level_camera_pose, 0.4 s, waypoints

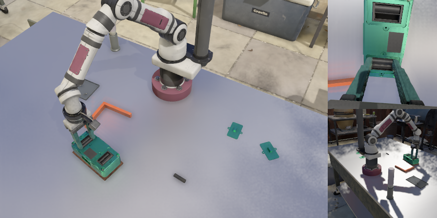R -277 868 579, 0 100 0, -65 0 -76, 43. Camera 936, -1 77 64, 100 1 0
R431717395500600500435500424043

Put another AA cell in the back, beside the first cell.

R431717395500600500435500424058
